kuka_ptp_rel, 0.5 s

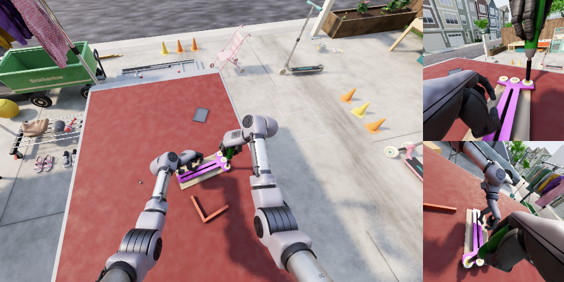R joints 41 -9 63 30 -94 -71, 603 -83 931, -1 2 -100, 14 99 2, 23, tips 15 26 124, 22 65 126, 5 64 125, -12 43 55, -28 40 51. L joints 29 -5 53 44 -54 -32, 601 61 801, -10 -50 -86, -90 41 -14, 5, tips 15 -32 108, 22 -61 110, 5 -44 74, -11 -40 66, -27 -38 60. Torso joints 528. Base. Head 0 58. Camera 229 0 1627, 53 0 -85, 0 -100 0

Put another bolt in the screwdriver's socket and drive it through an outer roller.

R: PTP_REL {A1 -0.08, A2 -0.01, A3 -0.32, A4 -0.03, A5 0.34, A6 -0.20}
R: GRIP(8.5)
